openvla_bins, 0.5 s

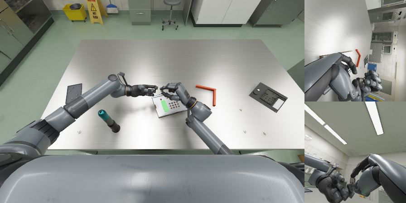R 59 -58 597, -85 -16 50, -15 -84 -52, 3, tips 17 32 124, 25 59 125, 6 44 67, -13 42 60. L 18 -60 616, 85 19 -49, -52 16 -84, 5, tips 17 -31 108, 25 -61 109, 6 -44 74, -13 -40 66. Base. Head 0 60. Camera 647, 0 -50 -87

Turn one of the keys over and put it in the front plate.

148 140 155 136 153 65 1 128 128 128 128 128 128 128 128 128 128 128 128 58 128 154 210 103 170 13 128 128 128 128 128 128 128 128 128 128 128 128 128 128 128 128 128
